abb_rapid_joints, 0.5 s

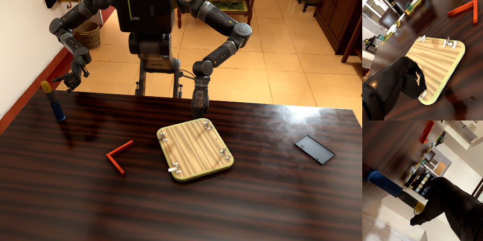R joints 2 59 -32 125 -35 -49 -2, 468 -336 171, 76 -64 -10, 63 77 -9, 71, tips 16 -12 123, 15 106 124, 6 43 74, -10 40 66, -21 39 60. L joints 53 59 -66 100 44 -54 44, 522 311 83, 1 1 -100, -100 5 -1, 0, tips 17 -42 107, 19 -51 108, 7 -44 69, -10 -41 61, -22 -40 55. Torso joints 307. Base. Camera 1467 351 943, -73 -8 -68, -11 99 -1
T_ROB_R: MoveAbsJ [2.4,59.5,-32.1,125.3,-35.4,-48.7,-2.0], vmax, fine, tool0;
T_ROB_R: g_MoveTo 71.3;
T_ROB_R: Set_thumb [15.6,-11.8,122.8];
T_ROB_R: Set_index [15.4,105.7,123.7];
T_ROB_R: Set_middle [5.7,43.2,74.0];
T_ROB_R: Set_ring [-10.0,39.8,66.2];
T_ROB_R: Set_little [-21.4,39.3,59.6];
T_ROB_L: MoveAbsJ [53.0,59.2,-65.6,99.5,44.0,-54.3,44.0], vmax, fine, tool0;
T_ROB_L: g_MoveTo 0.0;
T_ROB_L: Set_thumb [16.7,-41.5,106.6];
T_ROB_L: Set_index [19.2,-51.0,107.7];
T_ROB_L: Set_middle [6.5,-43.8,68.7];
T_ROB_L: Set_ring [-10.1,-40.8,61.0];
T_ROB_L: Set_little [-21.6,-39.7,55.3];
Set_torso [307.1];
Set_base [0.0,0.0,0.0];

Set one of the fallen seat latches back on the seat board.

T_ROB_R: MoveAbsJ [2.4,59.6,-32.2,125.3,-35.2,-48.8,-2.2], vmax, fine, tool0;
T_ROB_R: g_MoveTo 71.7;
T_ROB_R: Set_thumb [15.6,-11.9,122.7];
T_ROB_R: Set_index [15.7,105.7,123.5];
T_ROB_R: Set_middle [5.7,43.2,73.9];
T_ROB_R: Set_ring [-9.9,39.7,66.7];
T_ROB_R: Set_little [-21.0,39.2,59.2];
T_ROB_L: MoveAbsJ [60.5,47.5,-66.7,84.9,57.9,-48.6,17.0], vmax, fine, tool0;
T_ROB_L: Set_thumb [17.5,-36.0,106.6];
T_ROB_L: Set_index [18.7,-56.7,107.5];
T_ROB_L: Set_middle [6.6,-42.6,73.0];
T_ROB_L: Set_ring [-10.1,-40.9,64.6];
T_ROB_L: Set_little [-21.2,-38.9,59.4];
Set_base [0.1,0.0,0.0];
